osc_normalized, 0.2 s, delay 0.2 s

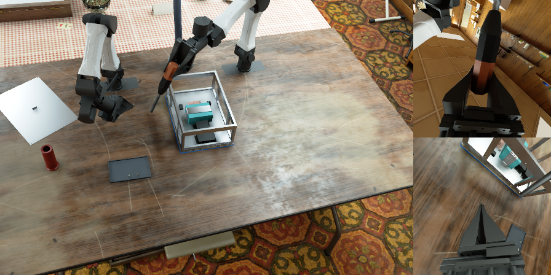R 281 -267 857, 3 67 -74, 69 52 50, 2. L 324 -126 1044, 66 -75 7, 75 64 -19, 34. Camera 1401 -410 2071, -58 25 -78, 29 95 9

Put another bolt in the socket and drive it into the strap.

[0.062, 0.045, 0.021, 0.066, 0.151, -0.156, 1.00, 0.000, 0.000, 0.000, 0.000, 0.000, 0.000, 0.37]
